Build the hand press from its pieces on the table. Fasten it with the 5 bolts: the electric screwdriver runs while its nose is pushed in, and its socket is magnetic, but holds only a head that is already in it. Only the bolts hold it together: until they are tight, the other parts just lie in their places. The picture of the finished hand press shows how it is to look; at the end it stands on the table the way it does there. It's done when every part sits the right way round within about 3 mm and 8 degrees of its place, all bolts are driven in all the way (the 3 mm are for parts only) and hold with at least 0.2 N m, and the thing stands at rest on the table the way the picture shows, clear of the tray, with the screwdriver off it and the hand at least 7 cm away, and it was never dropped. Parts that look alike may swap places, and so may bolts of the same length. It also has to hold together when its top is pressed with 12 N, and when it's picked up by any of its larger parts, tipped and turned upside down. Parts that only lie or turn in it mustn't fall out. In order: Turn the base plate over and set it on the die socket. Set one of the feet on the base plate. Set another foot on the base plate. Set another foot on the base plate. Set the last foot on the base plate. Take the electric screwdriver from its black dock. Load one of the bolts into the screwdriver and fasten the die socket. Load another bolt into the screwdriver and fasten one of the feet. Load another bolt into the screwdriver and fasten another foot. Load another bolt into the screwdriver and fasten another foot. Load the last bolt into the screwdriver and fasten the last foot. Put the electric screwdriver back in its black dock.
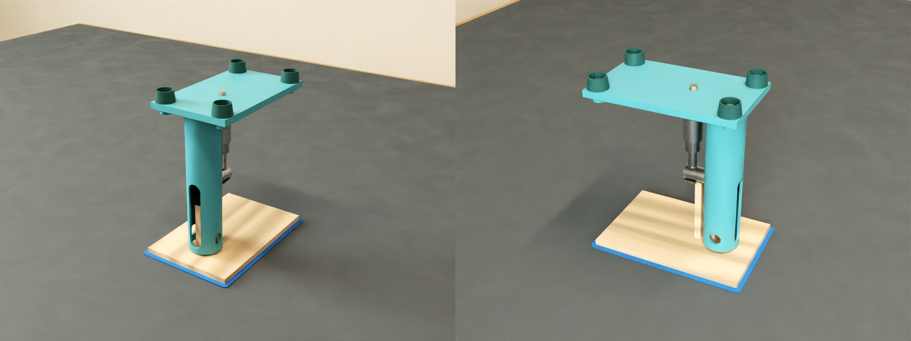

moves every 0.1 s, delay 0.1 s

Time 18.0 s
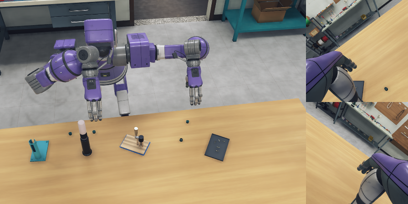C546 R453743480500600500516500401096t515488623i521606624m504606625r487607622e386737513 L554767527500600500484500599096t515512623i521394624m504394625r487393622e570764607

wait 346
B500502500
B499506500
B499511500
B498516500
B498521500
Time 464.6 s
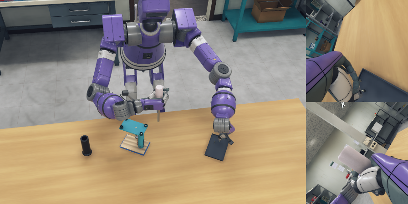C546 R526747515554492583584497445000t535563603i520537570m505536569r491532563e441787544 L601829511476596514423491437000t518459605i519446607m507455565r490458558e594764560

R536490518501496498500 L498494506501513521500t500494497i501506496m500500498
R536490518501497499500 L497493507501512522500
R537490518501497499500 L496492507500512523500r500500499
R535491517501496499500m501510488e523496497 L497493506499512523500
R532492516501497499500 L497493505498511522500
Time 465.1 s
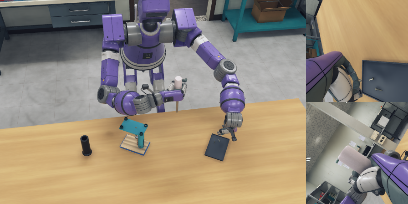C546 R546742525548488587587495452000t535563603i520537569m505536569r491532563e455787542 L598825515445579525420459456000t518459606i519446607m507455563r490457556e601763565

R524493513501498499500 L496494506497510522500
R515495509 L495494506496510523500
R507497505500499500500r499509491 L495494506495510523500
L494494505494509522500
R500499500 L492495503493507522500e503501503
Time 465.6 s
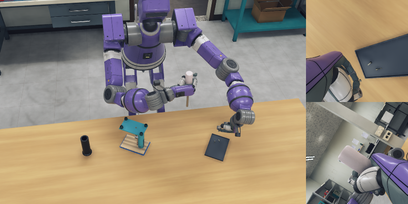C546 R555739530544485589589495455000t535563603i520537569m506536569r491532563e463786542 L595821518422553534438426474000t518459606i519446607m507455563r490457556e604764568

L491496501492507523500
Ri501509487m500510488 L491495500491506523500
L490496501490505522500
L489495501489504522500
L489496502488503521500
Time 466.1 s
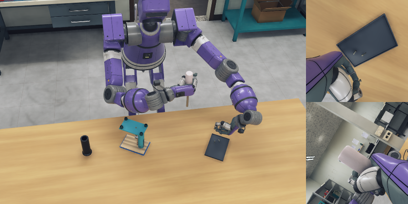C546 R555739530544485589589495455000t535563603i520537569m506536569r491532563e463786542 L589817519410523537473404495000t518459606i519446607m507455563r490457556e604766570

L489495502487501520500
L489495502486500521500
Rr499509492 L488495502485499520500
L487495502484498520500t501494497
L488495502483496518500
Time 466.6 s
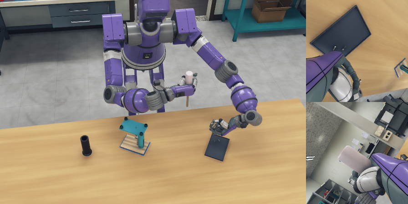C546 R555739530544485589589495455000t535563603i520537569m506536569r491532563e463786542 L582813520407498536511403521000t518459606i519446607m507455563r490457556e606773576

L488495502483494517500
L487494502483493516500
L488494501482492515500e505516525
L488494501482490514500
L487495502482489513500
